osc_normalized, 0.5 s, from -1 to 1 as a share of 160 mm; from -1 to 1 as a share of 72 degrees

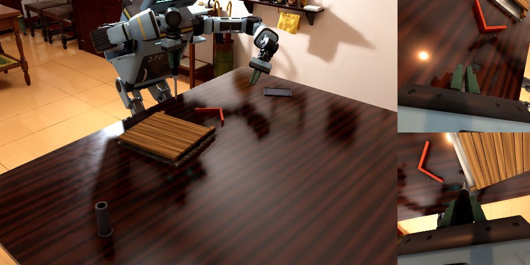R 495 -185 280, 1 0 -100, 17 -99 0, 29. L 552 258 97, 11 -64 -76, -88 -42 22, 8. Base. Camera 1921 -1150 920, -69 53 -50, 61 79 0

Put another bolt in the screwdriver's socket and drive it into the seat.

[-0.077, -0.601, -0.095, 0.000, 0.000, 0.000, 1.00, 0.076, 0.563, -0.091, 0.223, 0.100, 0.103, 0.84, 0.000, 0.000, 0.000]
